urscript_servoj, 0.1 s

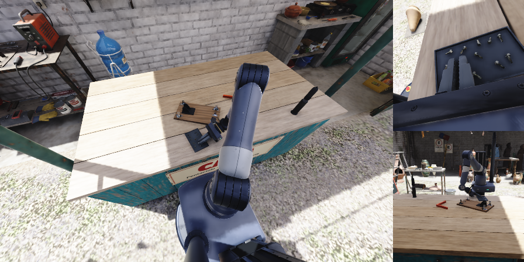R joints 32 63 96 45 77 17, 382 -19 779, -11 88 -45, 99 13 0, 6. Torso joints 455. Base. Camera 9 130 1469, 54 -18 -82, -31 -95 0
servoj([0.5561, 1.0920, 1.6671, 0.7825, 1.3506, 0.3015])
rq_move(241)
set_torso([0.455])
set_base([0.000, 0.000, 0.0000])

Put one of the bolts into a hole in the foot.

servoj([0.5325, 1.0371, 1.6639, 0.7848, 1.3599, 0.3345])
rq_move(255)
set_base([0.000, 0.000, -0.0002])
